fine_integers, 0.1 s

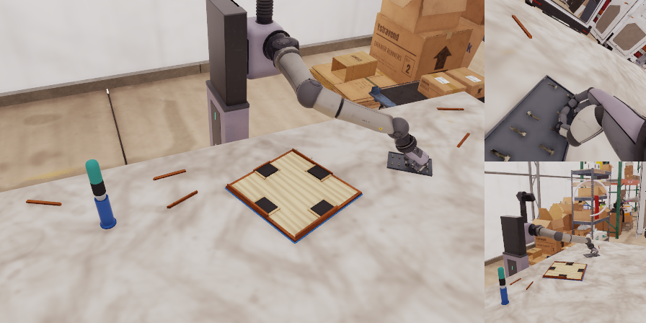R 353 -631 3, 11 24 -97, 71 -70 -9, 0, tips 15 34 90, 16 44 91, 5 37 55, -8 34 49. Base. Camera -592 -1496 914, 27 74 -61, 94 -35 0
35280,-63122,280,-27281,-11238,-2914,0,1498,3400,9006,1635,4449,9106,506,3666,5489,-816,3405,4936,0,0,0

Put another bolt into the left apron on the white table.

35304,-63132,888,-27282,-11241,-2927,0,1566,3914,8757,1697,4013,8850,505,3767,5334,-817,3503,4798,12,-2,0
